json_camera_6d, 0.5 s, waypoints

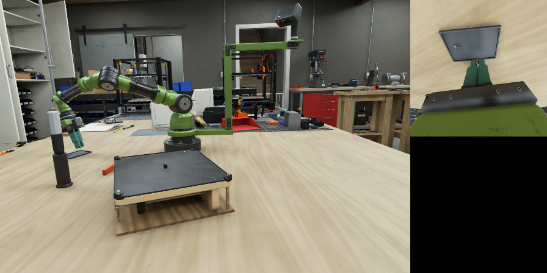R -570 39 1153, 32 94 10, 31 -21 93, 6. Camera 301, -3 -98 -20
{"arm": {"position": [-0.570, 0.039, 1.153], "rotation": [-0.897, 0.265, 0.354, 0.307, -0.206, 0.929], "gripper": 0.006}}

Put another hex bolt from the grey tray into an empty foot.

{"arm": {"position": [-0.510, -0.002, 1.093], "rotation": [-0.900, 0.387, -0.203, -0.292, -0.187, 0.938], "gripper": 0.000}}
